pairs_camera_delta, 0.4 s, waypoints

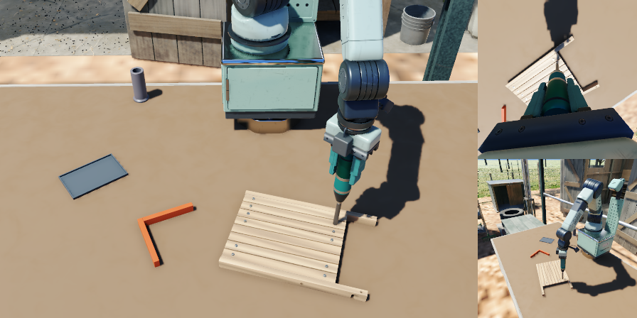R 217 26 1058, 0 74 67, 76 44 -48, 37. Camera 915, 0 -74 -67

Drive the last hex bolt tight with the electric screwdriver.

position x=+27 y=-6 z=+8 rotation rx=-3.4 ry=-6.0 rz=+6.6 grip=-37
